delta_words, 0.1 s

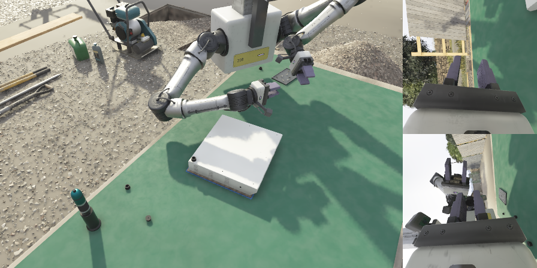R 294 663 931, 91 0 42, 0 100 0, 18. L 423 629 954, 18 34 -92, -11 94 32, 36. Base. Camera 878, 0 70 71, 100 1 0

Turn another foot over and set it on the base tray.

R right 0 close 18 L left 10 down 4 near 1 tipnear 2 cw 9 tipleft 1 B500500500
